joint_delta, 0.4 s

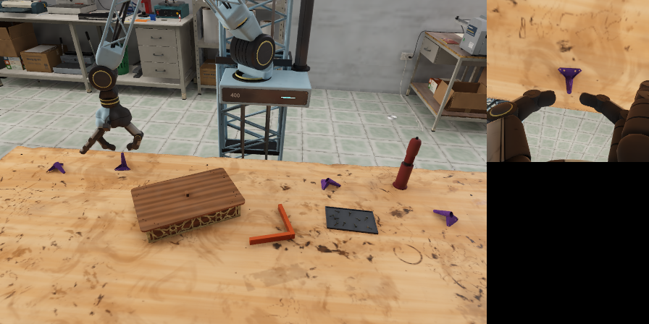R joints 42 36 -16 119 20 28 11, 385 -455 73, 0 1 -100, 11 -99 -1, 40, tips 0 -33 158, 30 125 157, 0 30 160, -30 125 157. Torso joints 480. Camera 1359 60 702, -83 -6 -56, -8 100 2

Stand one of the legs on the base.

R510511508500505486490501t500500500i500500500m500500500r500500500
